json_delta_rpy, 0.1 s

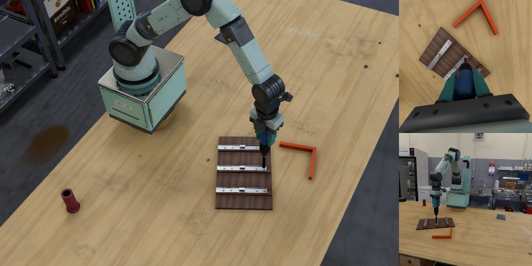R 509 -48 192, 0 0 -100, 99 -17 0, 36. Camera 917 -1001 1465, -37 53 -77, 86 51 -6

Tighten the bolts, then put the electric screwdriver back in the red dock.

{"arm": {"position": {"x": 0.6, "y": 1.6, "z": -2.2}, "grip": 0.28}}
